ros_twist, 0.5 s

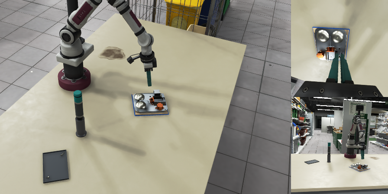R 408 40 864, 13 6 -99, -45 89 0, 6. Camera 786 -1160 1820, -24 73 -64, 93 36 7

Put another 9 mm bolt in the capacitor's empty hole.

twist: {linear: {x: 0.017, y: 0.025, z: -0.115}, angular: {x: 0.02, y: -0.16, z: 0.06}}
gripper: {position: 0.000}
